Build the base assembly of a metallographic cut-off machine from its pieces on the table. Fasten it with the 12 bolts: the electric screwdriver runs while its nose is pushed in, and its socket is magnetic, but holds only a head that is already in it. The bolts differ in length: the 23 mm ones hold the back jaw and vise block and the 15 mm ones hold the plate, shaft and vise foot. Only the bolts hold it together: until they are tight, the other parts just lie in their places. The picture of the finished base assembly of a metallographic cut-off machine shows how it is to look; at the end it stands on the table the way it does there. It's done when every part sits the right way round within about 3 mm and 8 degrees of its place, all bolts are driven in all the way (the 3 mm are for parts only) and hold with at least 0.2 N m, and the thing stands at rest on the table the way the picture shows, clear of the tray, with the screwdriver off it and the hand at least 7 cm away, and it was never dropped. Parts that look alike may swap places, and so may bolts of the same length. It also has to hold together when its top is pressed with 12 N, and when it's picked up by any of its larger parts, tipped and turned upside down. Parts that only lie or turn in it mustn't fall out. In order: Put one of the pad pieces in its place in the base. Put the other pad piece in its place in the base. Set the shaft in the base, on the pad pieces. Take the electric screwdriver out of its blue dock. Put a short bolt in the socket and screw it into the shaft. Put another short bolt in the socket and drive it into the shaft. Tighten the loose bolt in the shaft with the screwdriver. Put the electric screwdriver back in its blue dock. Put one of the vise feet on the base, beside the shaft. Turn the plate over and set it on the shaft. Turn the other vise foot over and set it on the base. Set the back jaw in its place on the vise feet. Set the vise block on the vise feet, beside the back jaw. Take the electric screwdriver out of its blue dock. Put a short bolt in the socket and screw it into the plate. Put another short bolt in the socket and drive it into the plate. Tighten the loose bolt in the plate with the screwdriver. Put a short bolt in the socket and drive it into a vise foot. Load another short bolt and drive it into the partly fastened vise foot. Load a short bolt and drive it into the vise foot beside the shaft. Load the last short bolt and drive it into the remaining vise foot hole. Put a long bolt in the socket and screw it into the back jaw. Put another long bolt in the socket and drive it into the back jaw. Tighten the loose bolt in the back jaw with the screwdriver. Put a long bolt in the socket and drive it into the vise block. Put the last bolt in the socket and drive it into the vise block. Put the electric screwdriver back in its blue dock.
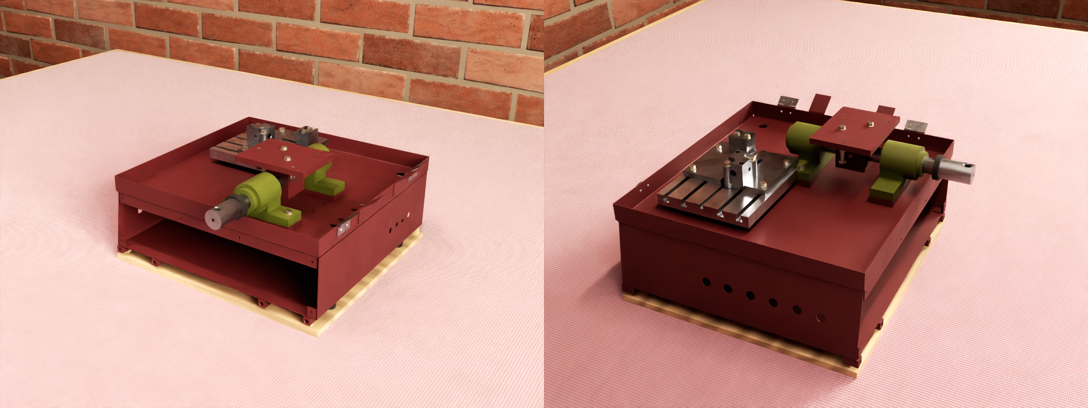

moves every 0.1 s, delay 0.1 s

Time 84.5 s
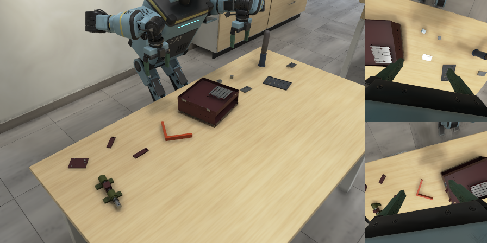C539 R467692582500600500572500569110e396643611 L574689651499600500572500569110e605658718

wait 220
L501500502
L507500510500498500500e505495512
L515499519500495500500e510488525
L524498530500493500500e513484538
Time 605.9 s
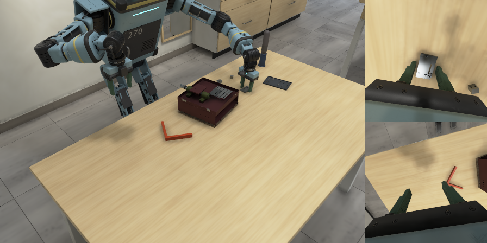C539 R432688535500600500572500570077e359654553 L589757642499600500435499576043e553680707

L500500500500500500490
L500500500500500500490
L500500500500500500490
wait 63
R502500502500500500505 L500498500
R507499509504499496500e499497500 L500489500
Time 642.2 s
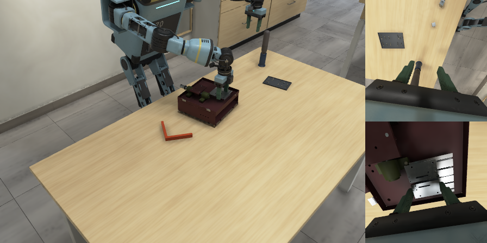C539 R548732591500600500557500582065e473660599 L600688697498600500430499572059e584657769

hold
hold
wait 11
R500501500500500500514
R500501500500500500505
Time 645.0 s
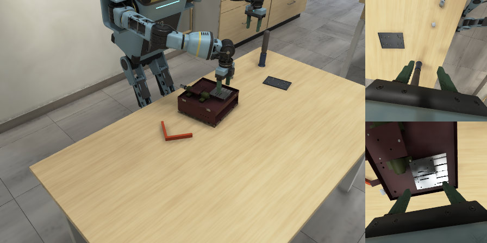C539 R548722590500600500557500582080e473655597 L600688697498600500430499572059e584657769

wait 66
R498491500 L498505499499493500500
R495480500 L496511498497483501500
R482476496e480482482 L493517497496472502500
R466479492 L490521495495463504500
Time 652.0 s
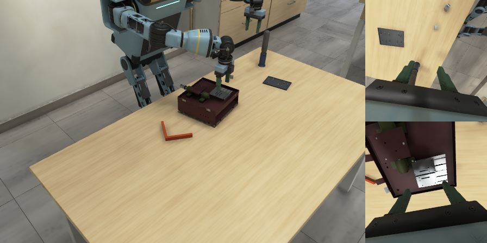C539 R547716590500600500557500582080e471653596 L599691696498600497419500559059e584658770

R456482487 L489524493495458505500
R453485484 L490524493495457506500
R452486483e452488476 L490524494495456508500e495503513
R451486484 L489524494495456509500
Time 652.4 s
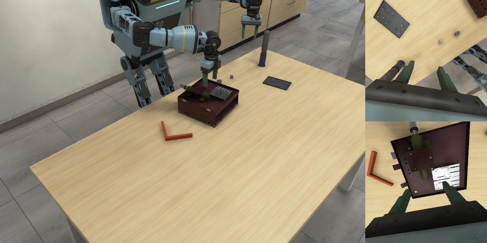C539 R528709584500600500557500582080e454646584 L594702693495599487400495500059e582661774

R450484485 L488524494495456510500
R450484484 L488525495496457512500
R450484484e450491491 L489524495497457514500
R450486485 L489524494498457515500
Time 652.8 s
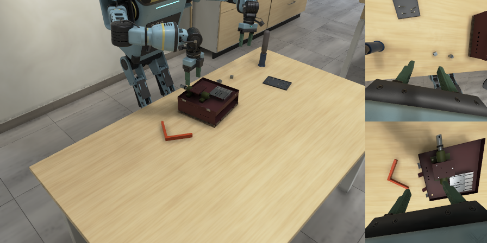C539 R507702577500600500557500582080e433642576 L589713691490597476423478440059e580663779

R450486485 L489523493498457515500
R450486484 L489524493498457515500
R451484483500500500500 L489523494499458516500
R452485484e455496506 L488524495499459517500
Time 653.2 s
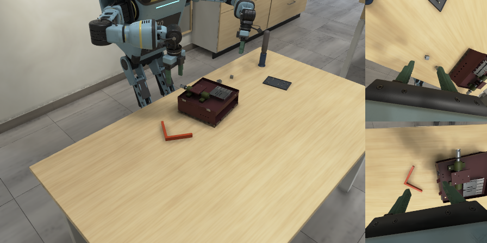C539 R485696571500600500557500582080e411640575 L585723688487593466481464409059e578666782

R454486484 L489525494499459518500
R455487485 L491524494499460520500
R463489488 L491524494500460521500
R475492492 L490524494500461522504
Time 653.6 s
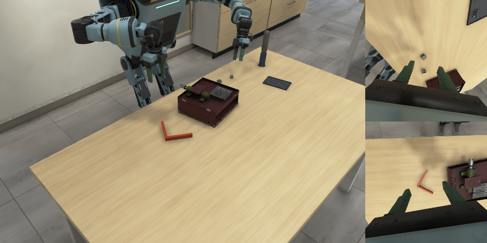C539 R465690564501600500557500582080e391640578 L580733686484589457546468417059e576670784

R487496496 L490524494500463523500e497508500
L492523495501465522497
R500500499 L494518496501472518500
L494514497501481513500
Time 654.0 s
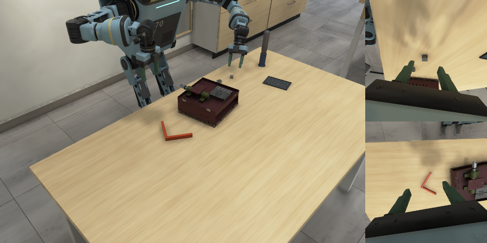C539 R461688562500600500557500582080e385640580 L576744683482584448589491455060e574673784

R500500500 L496507497500490508500
hold
hold
hold
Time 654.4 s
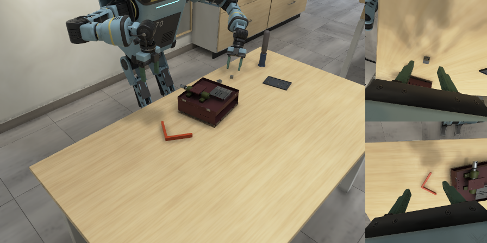C539 R461688562500600500557500582080e386640580 L575746682480582446594501467060e573676784

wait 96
L500502498500500500478
L498508495
L496512492500499500477
L495513490
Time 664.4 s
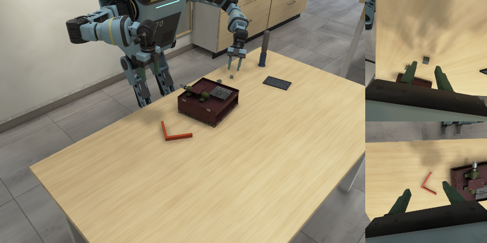C539 R461688562500600500557500582080e386640580 L575748681481582446594500467039e573677783

L497511492
L498507496
hold
hold
